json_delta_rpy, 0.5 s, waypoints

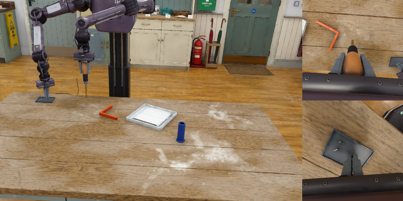R 292 -446 32, -1 0 -100, -64 77 0, 2. L 453 -119 284, 0 0 -100, 0 -100 0, 35. Base. Camera 2054 354 862, -91 -4 -42, -6 100 4

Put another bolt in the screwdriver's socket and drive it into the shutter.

{"right": {"position": {"x": 26.1, "y": 19.6, "z": 35.4}, "rotation": {"roll": -1.0, "pitch": -6.9, "yaw": 32.3}, "grip": 0.00}, "left": {"position": {"x": -0.5, "y": 0.5, "z": 1.3}, "grip": 0.23}, "base": {"forward": 0.0, "left": 0.1, "turn_left": 0.0}}
